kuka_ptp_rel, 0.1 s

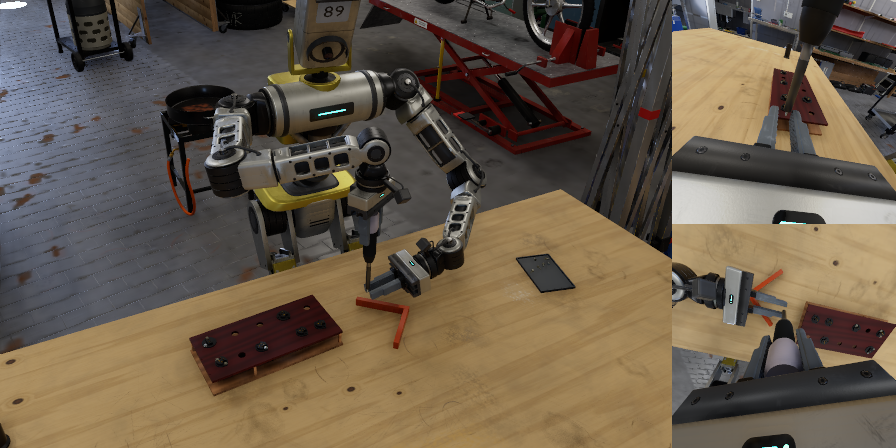R joints 92 24 -80 94 -87 100 41, 444 -63 1031, 0 0 -100, 50 -86 0, 34. L joints 39 27 -61 80 -53 46 -88, 446 -52 878, 0 -98 -20, -100 0 1, 17. Torso joints 418. Base. Camera 1428 -606 1794, -76 36 -55, 42 91 0

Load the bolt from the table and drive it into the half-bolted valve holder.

R: GRIP(0.0)
L: PTP_REL {A1 -0.07, A2 0.12, A3 0.00, A4 0.21, A5 -0.04, A6 -0.08, A7 0.07}
